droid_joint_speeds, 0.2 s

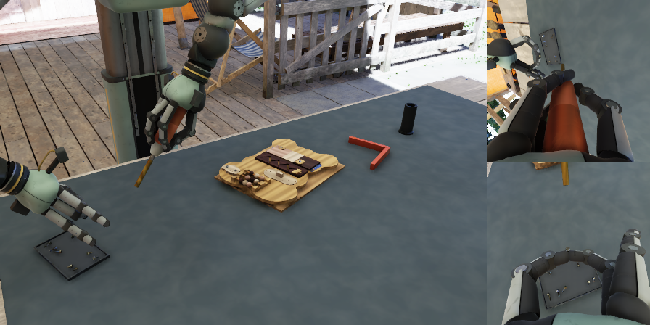R joints 51 51 -65 52 -75 31 82, 522 -346 104, 0 71 -71, 100 0 0, 0, tips 0 -7 128, 23 89 140, 0 5 130, -23 89 140. L joints 83 10 -100 84 -48 2 74, 525 -160 216, 1 -53 -85, 0 85 -53, 27, tips 0 15 144, 23 0 146, 0 -29 147, -23 -1 146. Torso joints 836. Base. Camera 1332 -454 644, -74 45 -50, 52 85 0

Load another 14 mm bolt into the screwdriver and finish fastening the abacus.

[0.00, -0.01, -0.01, -0.02, 0.00, 0.00, -0.01, 1.00, 0.000, 0.000, 0.000, 0.000, 0.000, 0.000, 0.000, 0.000, 0.000, 0.000, 0.000, 0.000, -0.28, -0.20, 0.07, -0.25, 0.45, -0.03, -0.15, 0.90, 0.000, 0.000, 0.000, 0.000, 0.000, 0.000, 0.000, 0.000, 0.000, 0.000, 0.000, 0.000, 0.005, 0.000, 0.000, 0.00]
